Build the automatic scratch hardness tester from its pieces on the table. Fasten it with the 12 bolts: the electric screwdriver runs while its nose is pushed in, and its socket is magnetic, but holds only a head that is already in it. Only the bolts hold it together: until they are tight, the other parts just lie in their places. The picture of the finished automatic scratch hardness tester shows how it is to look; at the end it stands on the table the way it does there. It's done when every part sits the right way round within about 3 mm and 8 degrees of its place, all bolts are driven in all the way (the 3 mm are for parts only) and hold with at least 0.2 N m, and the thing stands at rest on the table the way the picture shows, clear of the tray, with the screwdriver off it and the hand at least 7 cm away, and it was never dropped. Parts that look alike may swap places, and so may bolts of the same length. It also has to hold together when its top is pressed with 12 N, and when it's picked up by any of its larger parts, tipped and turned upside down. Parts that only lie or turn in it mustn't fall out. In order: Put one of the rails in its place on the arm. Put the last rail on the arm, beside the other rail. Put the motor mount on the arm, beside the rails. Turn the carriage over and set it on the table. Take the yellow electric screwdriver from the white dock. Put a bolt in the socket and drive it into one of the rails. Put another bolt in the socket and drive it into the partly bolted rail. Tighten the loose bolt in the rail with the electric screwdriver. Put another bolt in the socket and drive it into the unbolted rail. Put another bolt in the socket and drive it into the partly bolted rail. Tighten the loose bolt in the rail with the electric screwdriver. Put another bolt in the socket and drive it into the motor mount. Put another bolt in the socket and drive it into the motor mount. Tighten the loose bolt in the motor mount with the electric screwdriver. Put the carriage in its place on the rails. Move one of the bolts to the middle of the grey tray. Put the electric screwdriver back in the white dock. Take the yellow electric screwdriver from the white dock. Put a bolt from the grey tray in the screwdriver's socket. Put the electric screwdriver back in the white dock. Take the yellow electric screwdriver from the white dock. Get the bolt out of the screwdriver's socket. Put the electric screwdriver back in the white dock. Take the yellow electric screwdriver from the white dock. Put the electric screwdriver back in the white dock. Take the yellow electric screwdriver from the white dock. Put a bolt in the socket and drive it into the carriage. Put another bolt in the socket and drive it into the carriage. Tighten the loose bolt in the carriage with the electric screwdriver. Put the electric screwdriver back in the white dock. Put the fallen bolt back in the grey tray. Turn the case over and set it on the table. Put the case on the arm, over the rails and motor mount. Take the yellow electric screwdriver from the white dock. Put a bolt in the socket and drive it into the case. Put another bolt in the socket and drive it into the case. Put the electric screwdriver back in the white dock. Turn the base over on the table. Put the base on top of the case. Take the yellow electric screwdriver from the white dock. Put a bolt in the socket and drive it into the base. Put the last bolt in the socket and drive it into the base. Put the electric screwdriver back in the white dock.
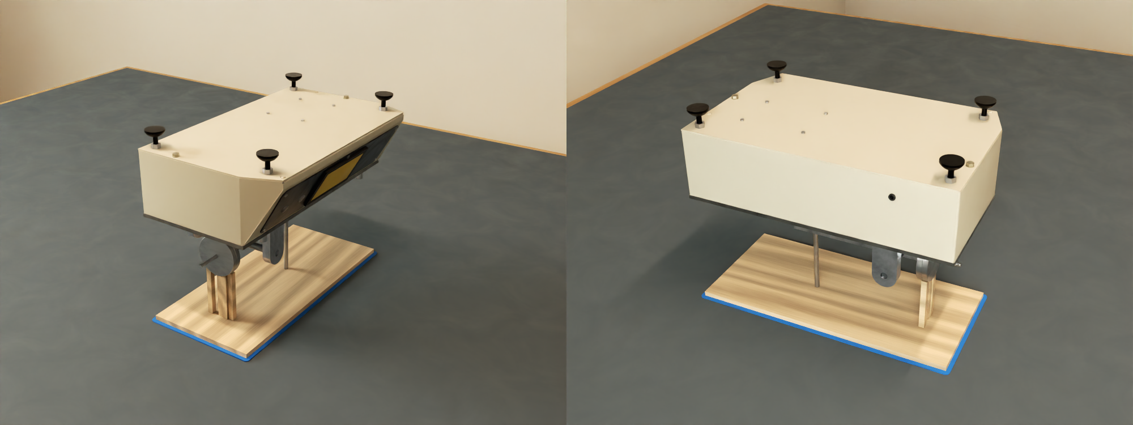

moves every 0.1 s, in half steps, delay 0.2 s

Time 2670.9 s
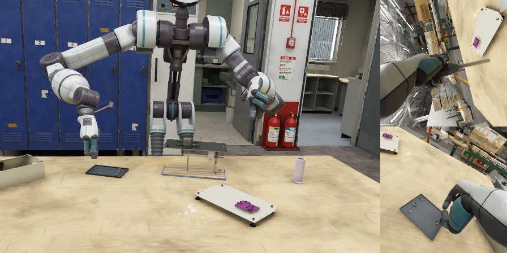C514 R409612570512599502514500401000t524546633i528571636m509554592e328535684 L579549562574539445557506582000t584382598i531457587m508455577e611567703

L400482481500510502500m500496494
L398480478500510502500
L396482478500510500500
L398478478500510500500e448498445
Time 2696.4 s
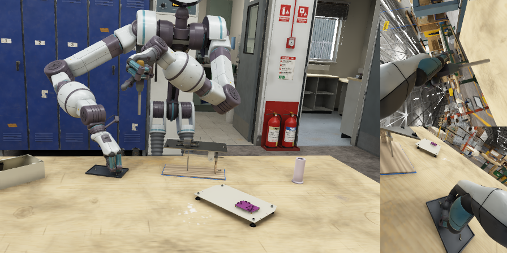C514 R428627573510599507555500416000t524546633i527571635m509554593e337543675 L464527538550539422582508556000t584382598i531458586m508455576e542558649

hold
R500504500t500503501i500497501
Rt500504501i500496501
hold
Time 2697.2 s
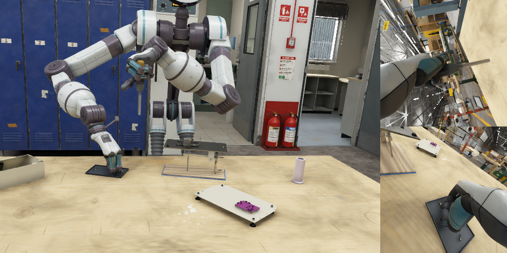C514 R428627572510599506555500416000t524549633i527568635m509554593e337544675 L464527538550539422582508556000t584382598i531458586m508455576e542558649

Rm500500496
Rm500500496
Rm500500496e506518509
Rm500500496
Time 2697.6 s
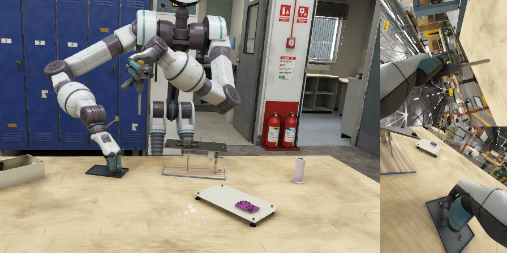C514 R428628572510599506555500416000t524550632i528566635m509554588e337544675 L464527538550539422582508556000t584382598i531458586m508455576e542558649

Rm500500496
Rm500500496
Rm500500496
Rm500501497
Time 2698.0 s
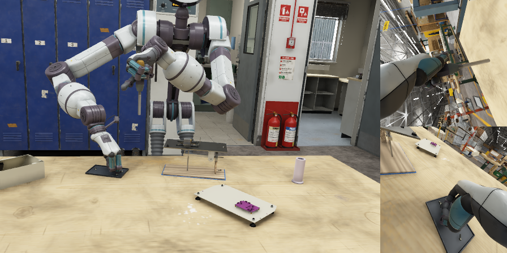C514 R428628572510599506555500416000t524550632i528566635m509554583e338546676 L464527538550539422582508556000t584382598i531458586m508455576e542558649

hold
Rm500502499
Rm500501499
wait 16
R500500502
R500492502500502500500
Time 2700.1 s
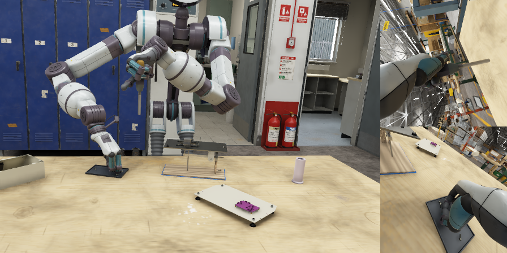C514 R428628572510599506555500416000t524550632i528566635m509556579e338546676 L464527538550539422582508556000t584382598i531458586m508455576e542558649

R500484500500510500500
R498478502500522500500
R495482503500538500500
R495490505500552500500
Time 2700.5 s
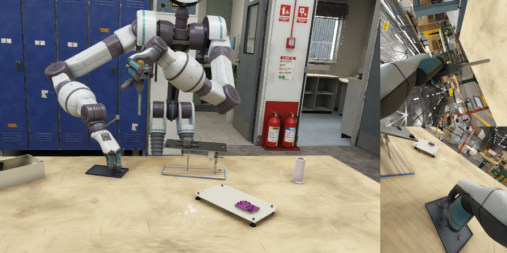C514 R427625572510599506550500414000t524550633i528566635m509556579e337545677 L464527538550539422582508556000t584382598i531458586m508455576e542558649

R495498507500560500500
R495500505500564502500
R495500503500566502500
R493500503500566502500
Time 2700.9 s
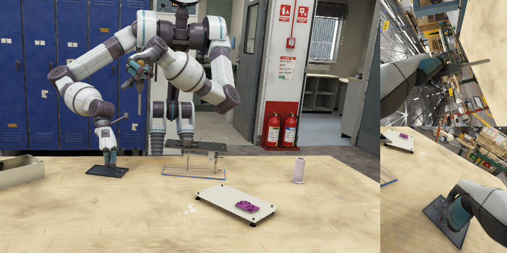C514 R426623573513599502514501401000t524550633i528566635m509556579e338551683 L464527538549539422582508556000t584382598i531458586m508455576e542558649

R493500505500566502500
R495500503499566504500
R497502504499564504500i500497499e566562496 Li501500495
R495502503501564504500
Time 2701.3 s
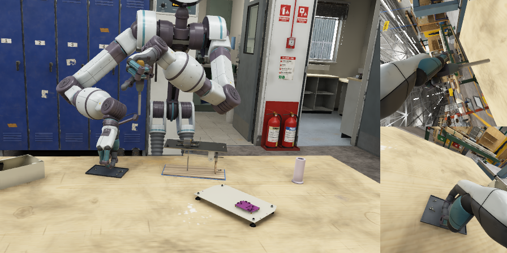C514 R424623574513599496467501406000t524550633i528566635m509556579e347564688 L464527538549539422582508556000t584382598i531458586m508455576e542558649

R495502503502566502500
R497500504502566502500 Li500499494m500496494
R497500504501566504500i501497498e582546475
R495502503501566504500
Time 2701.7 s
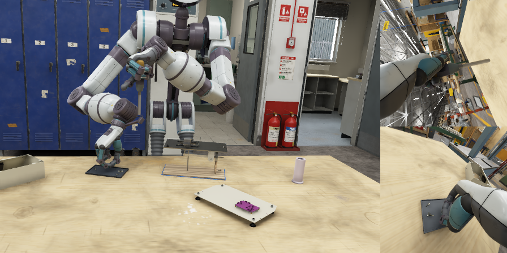C514 R423623574510599491427501431000t524550633i528566635m509556579e361577687 L464527538550539422582508556000t584382598i531458586m508455576e542558649

R496502501502564502500
R497506504502560502500t500504498 Li500500495
R500508502502550502500i500497499e564520474
R500514502504536503500 Lm499496494
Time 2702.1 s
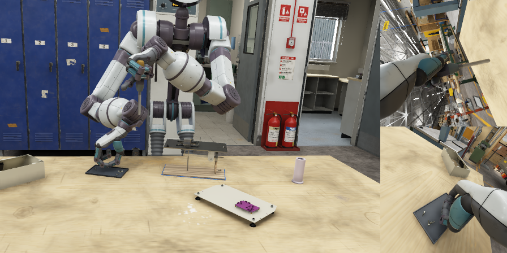C514 R422623575505599488404502472000t525550633i528566635m509556579e378586684 L464527538550539422582508556000t584382598i531458586m508455576e542558649

R498516502504520503500
R500518500502508502500
R500514500t501504498
R500510502
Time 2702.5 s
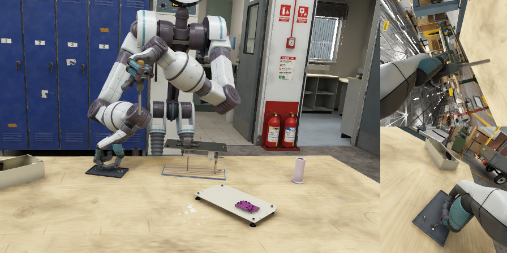C514 R421626575502599488400501494000t524550633i528566635m509556579e388589680 L464527538550539422582508556000t584382598i531458586m507456575e542558649

hold
hold
Rt500502499i500499499
Rt500499500i500501500
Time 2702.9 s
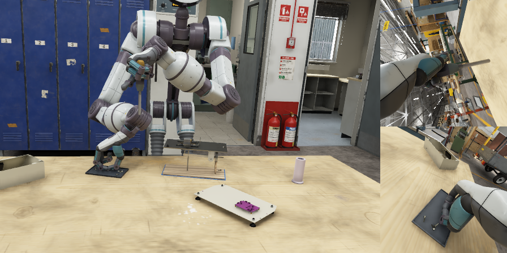C514 R421628575501599488400500495000t524550633i528566635m509556579e389590680 L464527538550539422582508556000t584382598i531458586m507456575e542558649

hold
Ri500501500
Rt500498500i500501500
Rt500497500i500503500
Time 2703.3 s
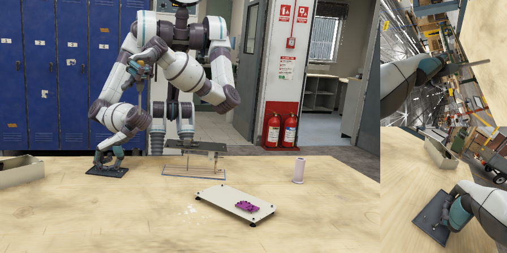C514 R421628575501599488400500495000t524550632i528566635m509556579e389590680 L464528538550539422582508556000t584382598i531458586m507456575e542558649

Rt500492501i499507501m500499502
Rt500491501i499509501m500499507
Rt499491502i498509502m500498509
Rt499493501m500499509
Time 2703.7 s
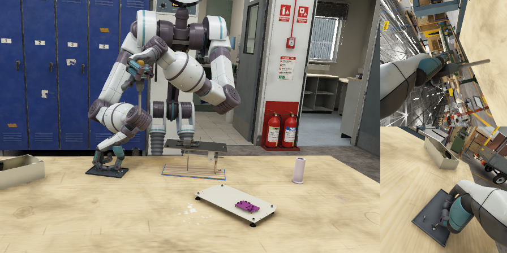C514 R421628575501599488400500494000t524546632i528570634m509555580e389590680 L464527538550539422582508556000t584382598i531458586m507456575e542558649

R500500500t500495502i499504502m500500507
R500494500500498500500t500498502i499503501m499501506
R500488498500490500500t500505501i500497501
R500482498500480500500t500507500i501494500
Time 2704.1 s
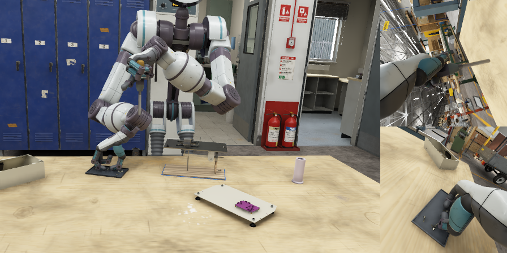C514 R421627575501599488400500494006t524539633i526576636m509554590e389590680 L464527538550539422582508556000t584382598i531458586m507456575e542558649

R497482495500464500500t500506499
R495486495500448498500t500502499i500498499m500500499e428472517
R493490493500440498500t500503498i500497498m501500497
R493492493498436498500t501504498i501496498m501499496
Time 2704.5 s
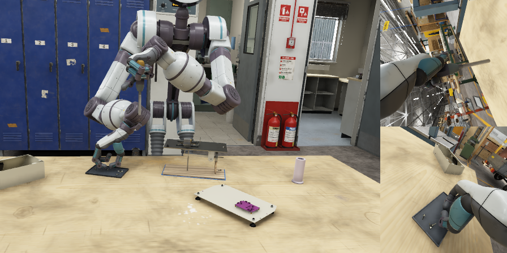C514 R421624574503599489403500475000t524545634i527572636m508554593e383588681 L464527538549539422582508556000t584382598i531458586m507456575e542558649

R496492491498436498500i501497498m500500496e410452521
R496492491498434498500t500498501i500501501m500500499
R496492491500434498500t499498502m500500504
R495492493501434496500
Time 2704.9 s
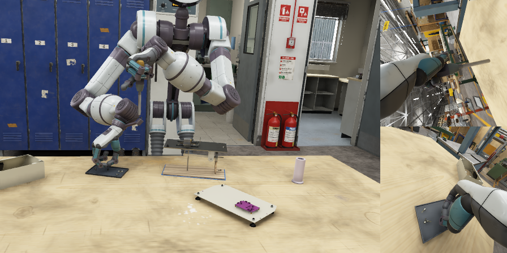C514 R420622572507599491424500434000t525548632i528569634m509554589e366580685 L464527538549539422582508556000t584382598i531458586m507456575e542558649

R496490491499434496500m500500503e423432508
R496490491499434496500
R498492491499436496500
R498492491499436496500
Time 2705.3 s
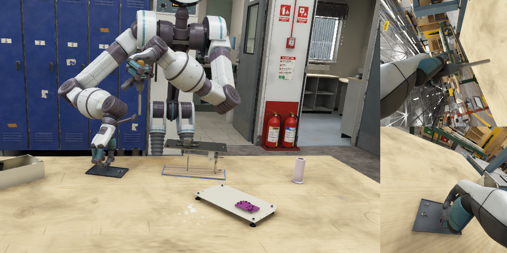C514 R419621571510599496464500407000t524546634i527571635m509554593e350567687 L464527538549539422582508556000t584382598i531458586m507456575e542558649

R496492491501434496500
R496490491501434496500
R496492491501434496500
R496492491501436496500
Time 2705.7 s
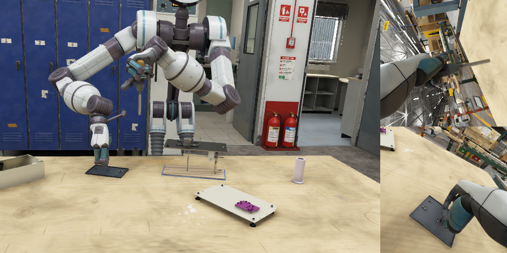C514 R419620569511599502510501401000t524546634i527571635m509554593e339553684 L464527538550539422582508556000t584382598i531458586m507456575e542558649

R494490489501436496500
R496492489500438498500
R496492489500440498500
R498490489500442498500
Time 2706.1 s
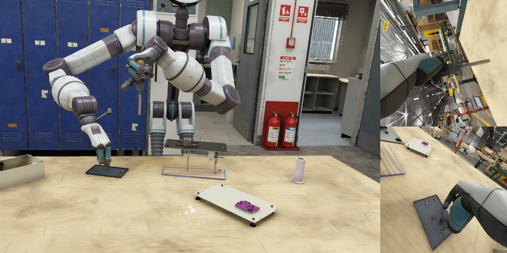C514 R418618568509599507555501416000t524546634i527571635m509554593e334542678 L464527538550539422582508556000t584382598i531458586m507456575e542558649

R500490492501452496500
R501492494501466496500
R501496496502480498500
hold
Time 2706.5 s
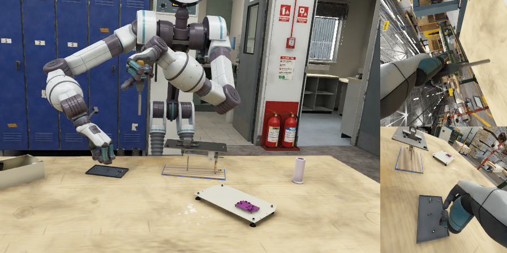C514 R418617566507599510582500442000t524546634i527571635m509554593e338541671 L464527538550539422582508556000t584382598i531458586m507456575e542558649

R500500500500498500500
hold
hold
hold
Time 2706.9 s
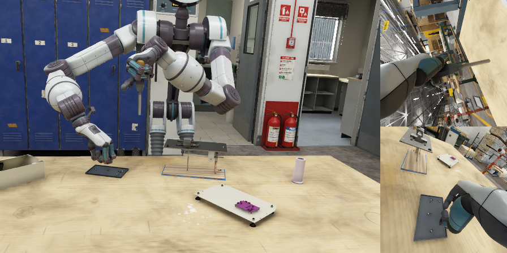C514 R418616566507599510585500447000t524546634i527571635m509554593e339542669 L464527538550539422582508556000t584382598i531458586m507456575e542558649

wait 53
R503506507t500497500i499503500
R507514516
R509528526
R512540535i500501500
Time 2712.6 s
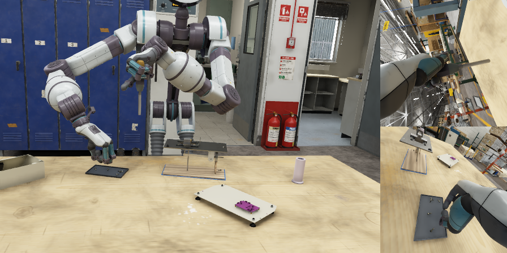C514 R418617566507599510585500447000t524546634i527571635m509554593e339542670 L464527538550539422582508556000t584382598i531458586m507456575e542558649

R510542532500502500500
R506536522
R502524509
R502516502
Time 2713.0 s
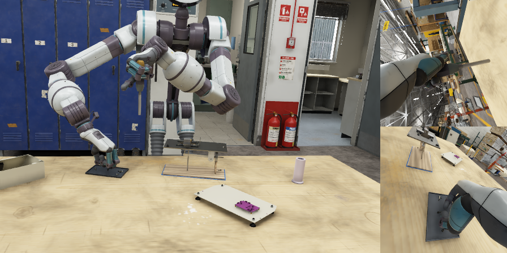C514 R420624573506599511585500447000t524543634i527574635m509554593e339544673 L464528538549539422582508556000t584382598i531458586m507456575e542558649

hold
R500504500t500499500
hold
hold
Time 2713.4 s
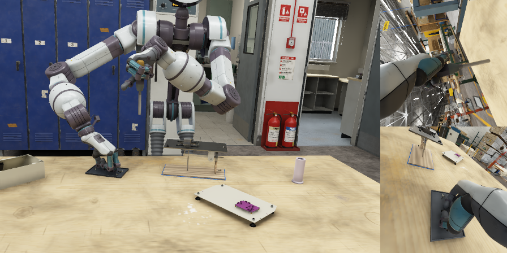C514 R420627574507599510585500447000t524543633i527574635m509554593e339545674 L464527538550539422582508556000t584382598i531458586m507456575e542558649

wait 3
Rt501499501
hold
hold
Ri499501501
hold
hold
Rt500499502
hold
hold
Rt500501501i500498501
Rt500504500i501495500
hold
Rt500504500i501495500
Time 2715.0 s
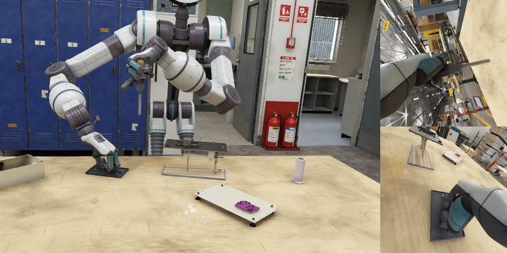C514 R420627574507599510585500447000t524544633i527573636m509554593e339545674 L464527538550539422582508556000t584382598i531458586m507456575e542558649

Rt499503500i500495500
Rt500503500
Rt500503500
Rt500499500i500499500
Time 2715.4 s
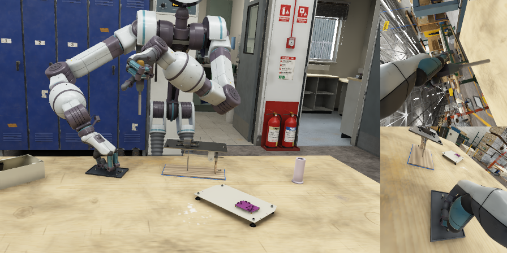C514 R421627574507599510585500447000t524548633i528566635m509554593e339546674 L464527538550539422582508556000t584382598i531458586m507456575e542558649

Rt500502499i500497499m500500498
Rt501503498i501496498m500499496
hold
Rt500502499m500500496e514530513
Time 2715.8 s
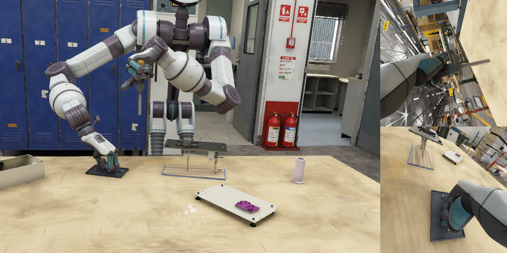C514 R421628574507599510585500447000t524549633i528565635m509554592e339546674 L464527538550539422582508556000t584382598i531458586m507456575e542558649

Ri500497499m500500496
Rm500500496
Rm500500496
Rm500501497
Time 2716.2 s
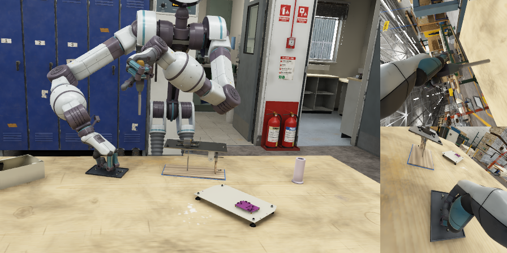C514 R420628574507599510585500447000t524549633i528565635m509554587e341549676 L464527538549539422582508556000t584382598i531458586m507456575e542558649

hold
hold
hold
hold
hold
hold
hold
hold
hold
hold
hold
hold
hold
hold
hold
hold
hold
hold
hold
hold
hold
Rt501503499
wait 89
Rt502502499
hold
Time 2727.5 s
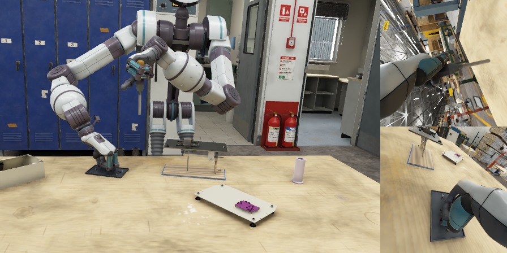C514 R420628574507599510585500447000t524549633i528565635m509554583e341549676 L464527538550539422582508556000t584382598i531458586m507456575e542558649

hold
hold
hold
Rt500503499
hold
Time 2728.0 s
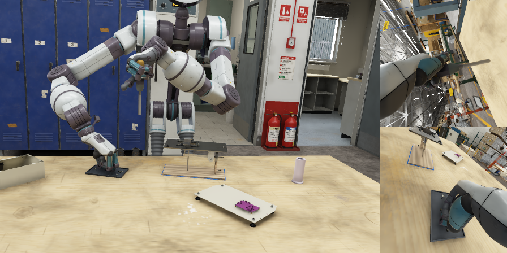C514 R421628574507599510585500447000t525549633i528565635m509554583e341549675 L464527538550539422582508556000t584382598i531458586m507456575e542558649

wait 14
L500498500
L500492502
L500486502
L504482503
L512484502502498500500
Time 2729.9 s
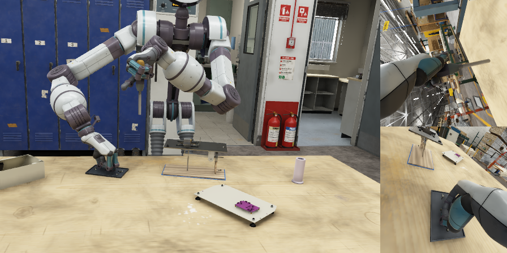C514 R421628574507599510585500447000t525549633i528565635m509554583e341549676 L464527538550539422582508556000t584382598i531458586m507456575e542558649

L524486505
L533488506502496500500e526496501
L546494507m500496494
L555500509500494500500
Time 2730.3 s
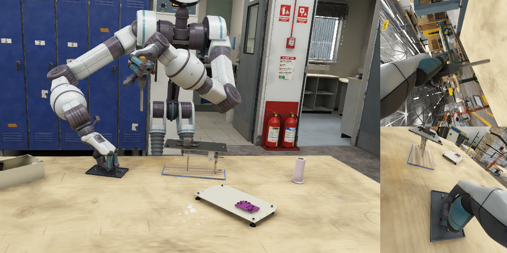C514 R420627574507599510585500447000t525549633i528565635m509554583e341549676 L467524539550539423582508557000t584382598i531458586m507456575e544557648

L565510511500492500500i501499494
L571514514502492502500
L574516516502494502500
L576518519500494500500
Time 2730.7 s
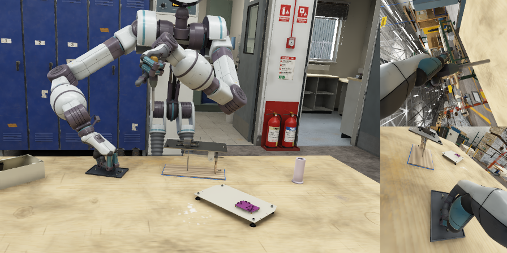C514 R420627574507599510584500447000t525549633i528565635m509554583e341549676 L478524541553539425580508560000t584382598i531458585m508456575e552558651

L577518515500492500500
L577514513502492500500
L577516511502492500500
L577516511500492500500e553510531
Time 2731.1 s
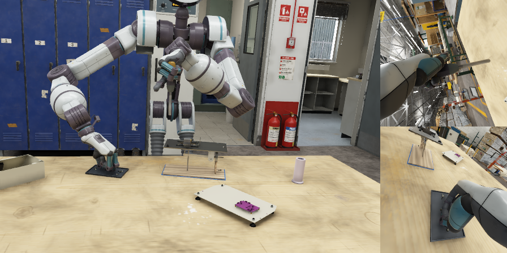C514 R420627574507599510584500447000t525549633i528565635m509554583e341549676 L494528545556539427577508564000t584382598i531458585m508456575e563563657

L577518515500492502500
L577518515502492502500
L574518516502492500500
L575520514502492500500
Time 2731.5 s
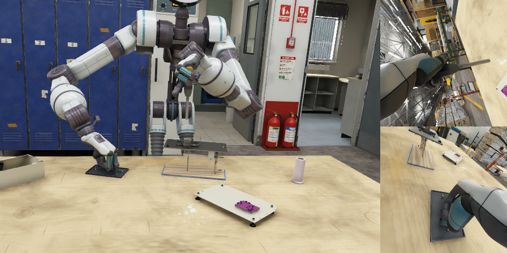C514 R420627574507599510584500447000t525549633i528565635m509554583e341549676 L511531547560539430573509567000t584382598i531458585m508456575e574565664

L575518513500492500500e550504536
Rt500502499 L577520511500492500500
L577518513500492500500
L575516514502492502500
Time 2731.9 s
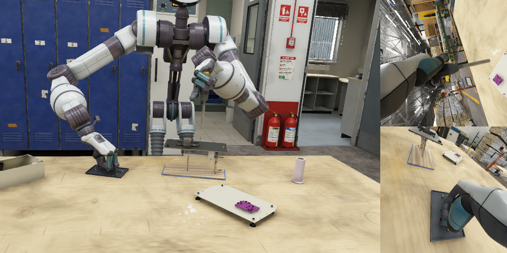C514 R420627574507599510584500447000t525549633i528565635m509554583e341549676 L527535551563539433570509571000t584382598i531458585m508456575e584567672

L574516516502492502500
L575516514500492500500
L575518514500492500500
L575514513500492500500
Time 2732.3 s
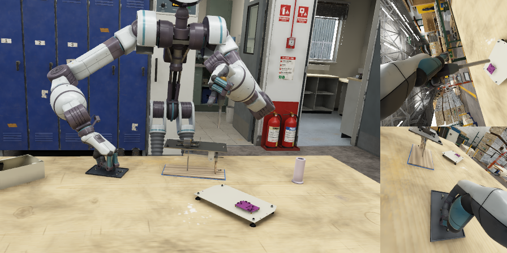C514 R420627574507599510585500447000t525549633i528565635m509554583e341549676 L544539554567540437566509575000t584382598i531458585m508456575e594568681

L573514512502492500500e543492539
L573516512502492502500
L577516513500494502500
L577520515500494500500
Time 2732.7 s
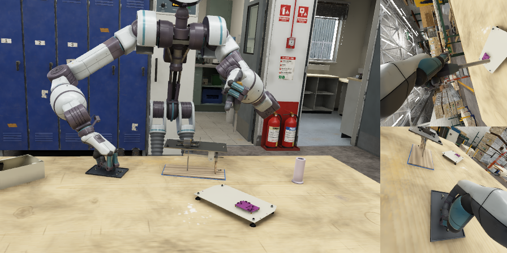C514 R420627574507599510584500447000t525549633i528565635m509554583e341549676 L560543557570539440562509578000t584382598i531458585m508456575e602568689

L577516513500492500500
L575518513502492502500m500496494
L577516513502494502500
L577518515500494500500
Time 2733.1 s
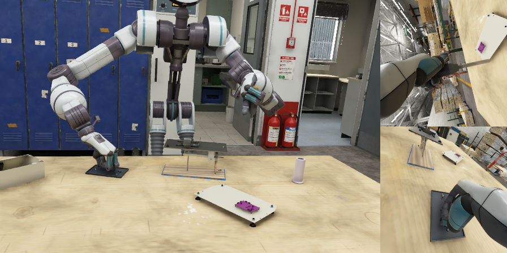C514 R420628574507599510584500447000t525549633i528565635m509554583e341549676 L576546560573539444557510581000t584382598i531458585m508456575e610566699

L577518513500492500500
L575518513500492500500e532486537
L573516510500492502500
L575518511500494502500
